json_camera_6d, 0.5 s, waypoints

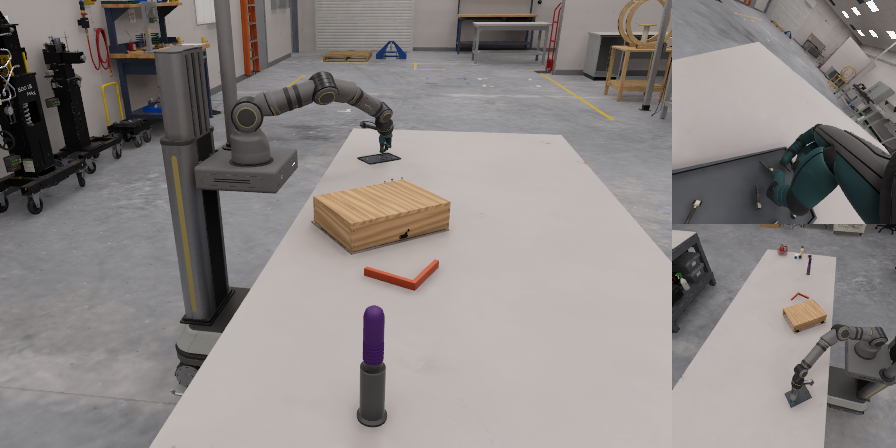R 195 -289 2151, -7 90 43, 45 -36 82, 4, tips 15 28 91, 15 51 92, 6 37 62. Base. Camera 607, -1 -92 -40
{"arm": {"position": [0.195, -0.289, 2.151], "rotation": [-0.892, -0.250, 0.378, 0.448, -0.359, 0.819], "gripper": 0.004, "thumb": [0.015, 0.028, 0.091], "index": [0.015, 0.051, 0.092], "middle": [0.006, 0.037, 0.062]}, "base": [0.000, 0.000, 0.000]}

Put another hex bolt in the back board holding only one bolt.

{"arm": {"position": [0.187, -0.275, 2.162], "rotation": [-0.895, -0.247, 0.371, 0.440, -0.360, 0.823], "gripper": 0.004, "thumb": [0.015, 0.028, 0.091], "index": [0.015, 0.050, 0.092], "middle": [0.006, 0.037, 0.062]}, "base": [0.000, 0.000, 0.000]}
